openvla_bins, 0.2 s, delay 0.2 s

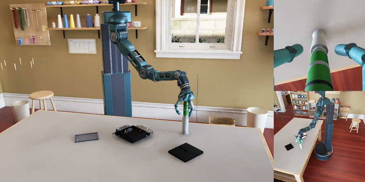R 313 139 1647, 3 95 31, -47 -26 85, 64, tips 0 -41 152, 34 20 151, -35 20 151. Base. Camera 1548, -3 -95 -30

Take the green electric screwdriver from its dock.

128 128 128 128 128 128 8 128 121 131 138 134 133 119 134 133 128 128 128
